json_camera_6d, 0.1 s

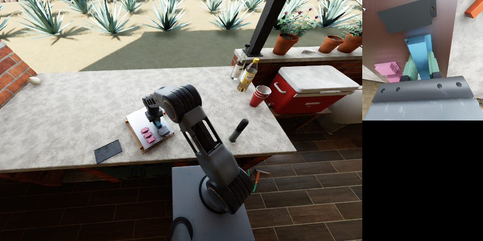R -168 4 813, -1 59 81, 81 -47 35, 24. Base. Head -4 54. Camera 716, 0 -59 -81
{"arm": {"position": [-0.168, 0.004, 0.813], "rotation": [-0.583, -0.660, 0.473, 0.812, -0.469, 0.346], "gripper": 0.024}, "base": [0.000, 0.000, 0.000], "head": [-0.069, 0.943]}

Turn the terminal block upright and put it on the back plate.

{"arm": {"position": [-0.167, 0.004, 0.813], "rotation": [-0.582, -0.662, 0.473, 0.813, -0.468, 0.346], "gripper": 0.000}, "base": [0.000, 0.000, 0.000], "head": [-0.071, 0.943]}
